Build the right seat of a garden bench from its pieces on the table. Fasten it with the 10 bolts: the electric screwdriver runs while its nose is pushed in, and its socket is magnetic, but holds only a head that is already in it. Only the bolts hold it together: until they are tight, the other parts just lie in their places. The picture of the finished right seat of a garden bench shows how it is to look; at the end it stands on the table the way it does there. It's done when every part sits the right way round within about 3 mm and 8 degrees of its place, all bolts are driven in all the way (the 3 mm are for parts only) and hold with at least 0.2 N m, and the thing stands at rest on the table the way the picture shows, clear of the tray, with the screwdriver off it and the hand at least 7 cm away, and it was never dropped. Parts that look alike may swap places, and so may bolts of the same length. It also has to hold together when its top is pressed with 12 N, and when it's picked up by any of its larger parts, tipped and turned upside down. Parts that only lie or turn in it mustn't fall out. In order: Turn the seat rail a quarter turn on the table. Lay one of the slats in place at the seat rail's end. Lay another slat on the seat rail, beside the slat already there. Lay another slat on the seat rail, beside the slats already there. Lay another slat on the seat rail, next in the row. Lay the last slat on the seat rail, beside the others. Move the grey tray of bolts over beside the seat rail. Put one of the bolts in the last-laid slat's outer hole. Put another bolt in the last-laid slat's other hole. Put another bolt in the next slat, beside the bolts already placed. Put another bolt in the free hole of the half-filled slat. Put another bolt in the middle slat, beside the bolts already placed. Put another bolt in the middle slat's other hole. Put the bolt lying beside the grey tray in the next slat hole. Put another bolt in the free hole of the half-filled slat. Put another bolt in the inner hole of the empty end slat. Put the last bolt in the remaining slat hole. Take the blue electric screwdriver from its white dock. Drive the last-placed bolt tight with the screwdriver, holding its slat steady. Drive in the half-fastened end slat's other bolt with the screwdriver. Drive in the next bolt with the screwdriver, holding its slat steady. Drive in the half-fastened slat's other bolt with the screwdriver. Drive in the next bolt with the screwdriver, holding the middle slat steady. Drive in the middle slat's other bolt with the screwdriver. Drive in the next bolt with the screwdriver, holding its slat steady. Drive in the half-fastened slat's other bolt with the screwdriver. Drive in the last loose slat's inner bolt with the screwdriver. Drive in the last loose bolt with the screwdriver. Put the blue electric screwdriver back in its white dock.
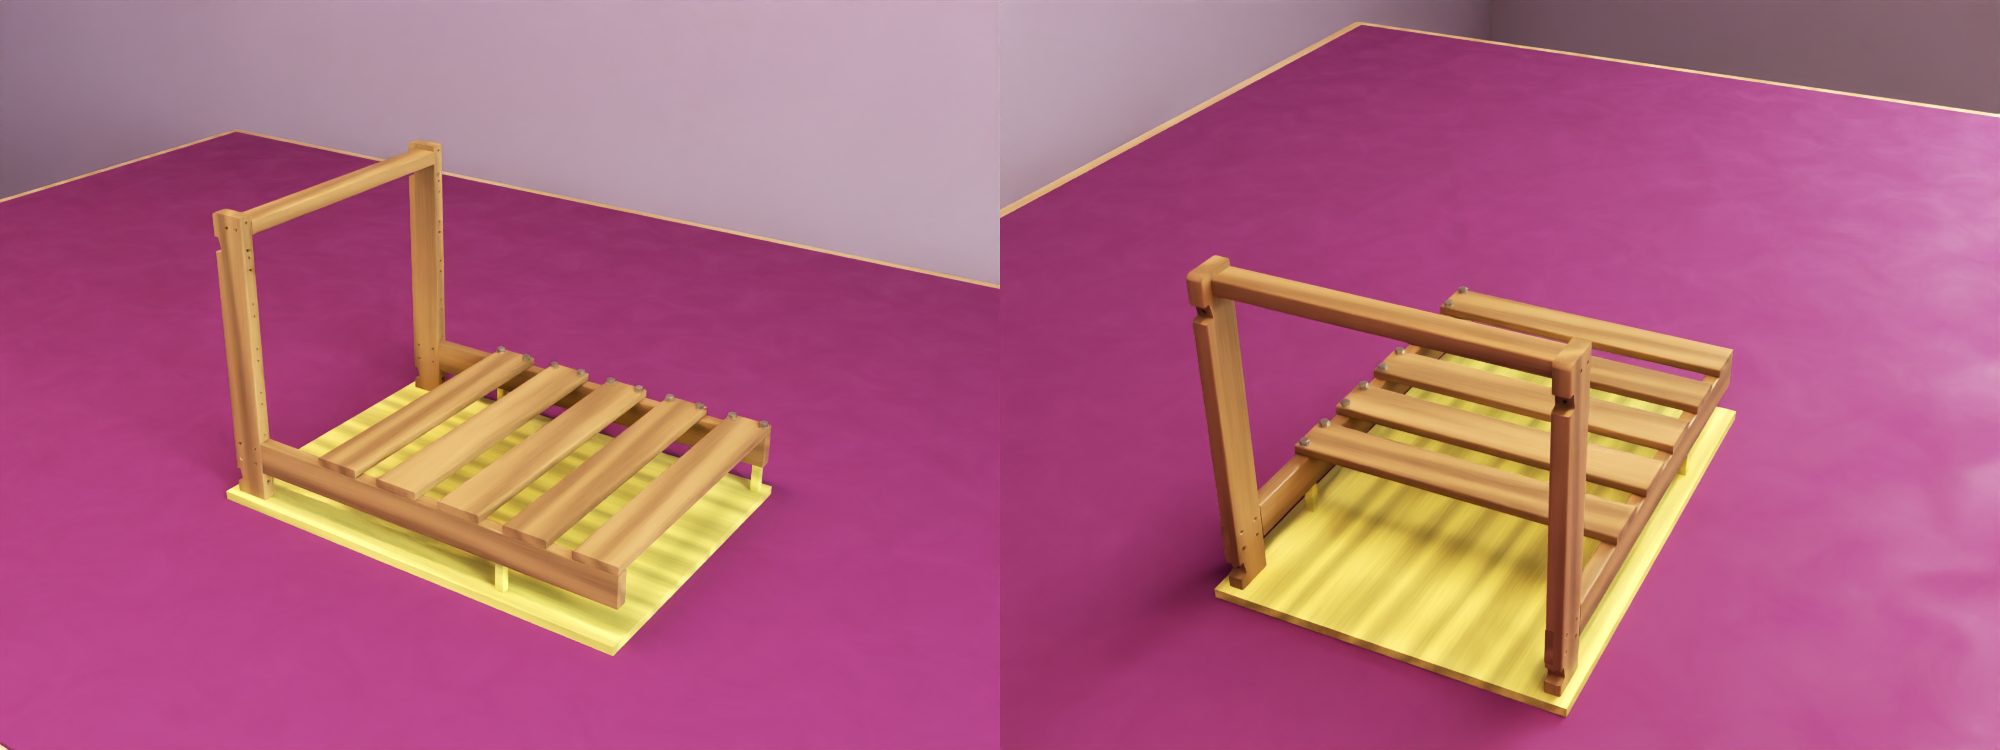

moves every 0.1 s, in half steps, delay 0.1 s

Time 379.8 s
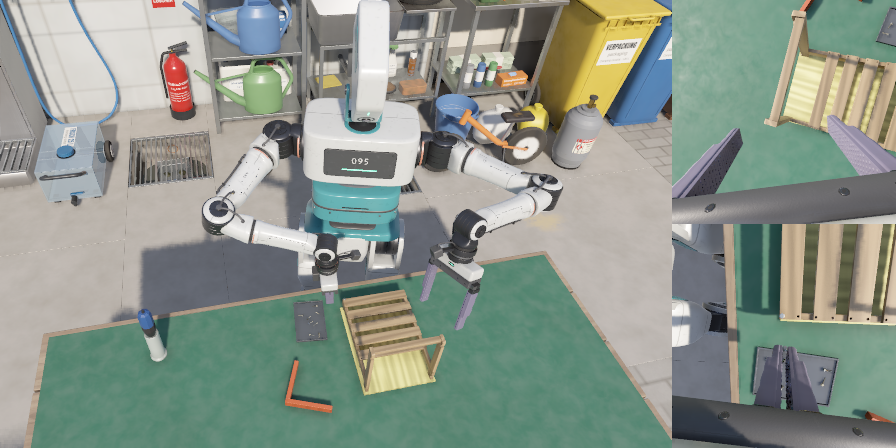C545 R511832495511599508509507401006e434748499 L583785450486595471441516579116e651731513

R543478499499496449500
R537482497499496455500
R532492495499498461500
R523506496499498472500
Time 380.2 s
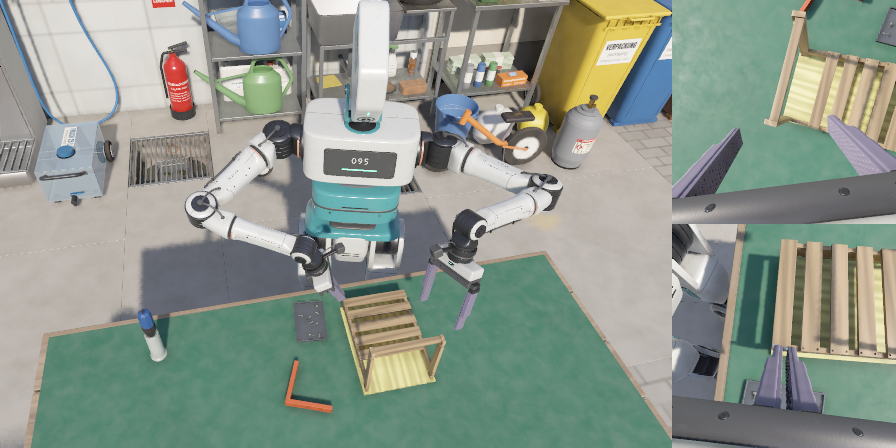C545 R519828494545589509514503401006e421753509 L583785450486595471441516579116e651731513

R512516496500498483500
R503522497499500491500
R500526500
R497520501
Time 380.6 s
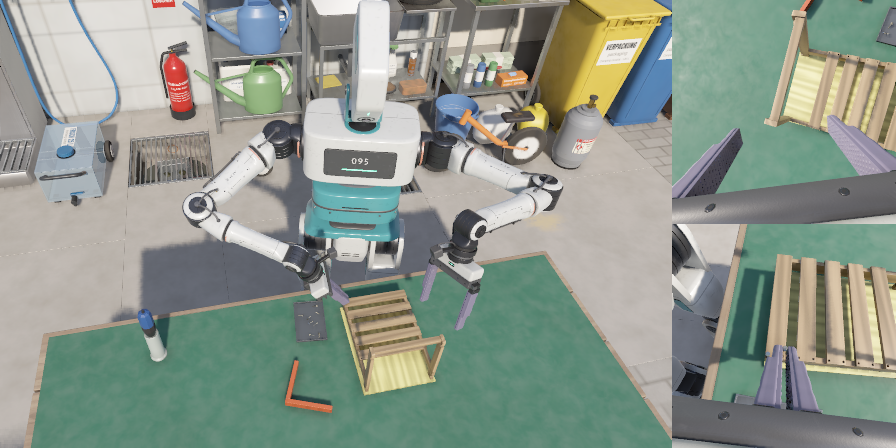C545 R522832493555583509515501401006e418758514 L583785450486595471441516579116e651731513

R498512499
R500506500
hold
R500500500
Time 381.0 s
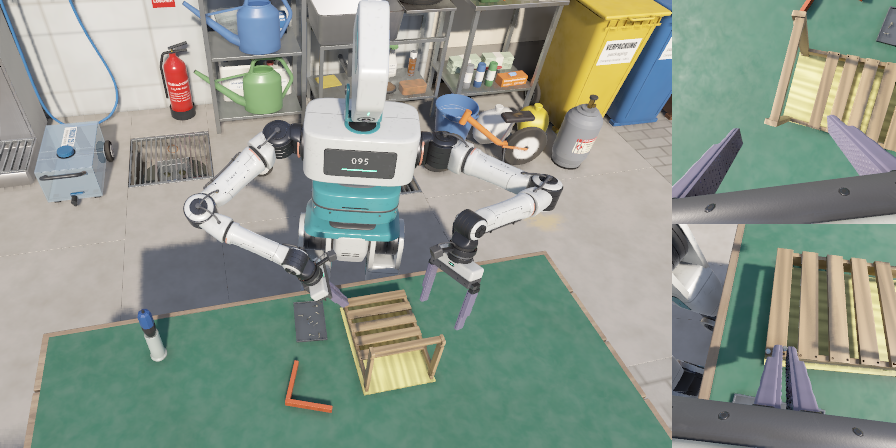C545 R521834493555583509515501401006e418759514 L583785450486595471441516579116e651731513

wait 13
R499502502
R497502501
R496502501503500499500
R497502501
